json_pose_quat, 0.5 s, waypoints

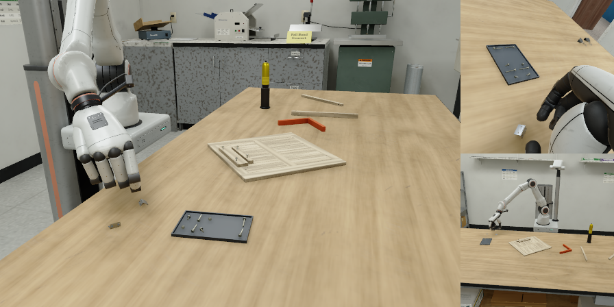R 414 -505 802, 16 14 -98, 70 -71 1, 20, tips 23 35 156, 24 92 156, 9 61 104, -14 58 92, -30 56 83. Base. Camera 857 -1194 1167, -28 90 -34, 96 29 -1
{"arm": {"position": [0.414, -0.505, 0.802], "rotation": [0.036, -0.921, -0.376, -0.100], "gripper": 0.020, "thumb": [0.023, 0.035, 0.156], "index": [0.024, 0.092, 0.156], "middle": [0.009, 0.061, 0.104], "ring": [-0.014, 0.058, 0.092], "little": [-0.030, 0.056, 0.083]}, "base": [0.000, 0.000, 0.000]}

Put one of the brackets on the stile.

{"arm": {"position": [0.415, -0.517, 0.792], "rotation": [0.023, -0.922, -0.373, -0.104], "gripper": 0.015, "thumb": [0.025, 0.041, 0.154], "index": [0.024, 0.093, 0.157], "little": [-0.029, 0.055, 0.083]}}
